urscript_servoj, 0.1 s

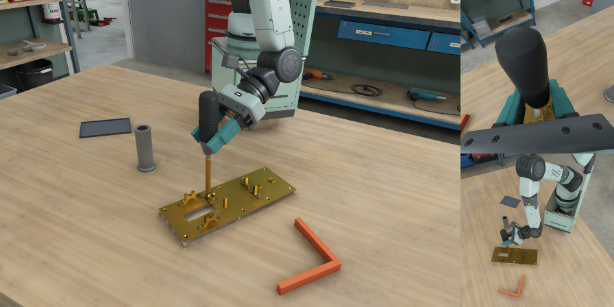R joints -60 48 20 127 -120 66 -16, 251 395 170, 79 31 -54, 37 -93 2, 41. Camera 400 960 506, -28 -80 -53, -95 31 4
servoj([-1.0536, 0.8432, 0.3521, 2.2210, -2.1015, 1.1592, -0.2860])
rq_move(143)

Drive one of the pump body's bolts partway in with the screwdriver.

servoj([-1.0639, 0.8474, 0.3586, 2.1948, -2.0339, 1.1682, -0.2986])
rq_move(251)
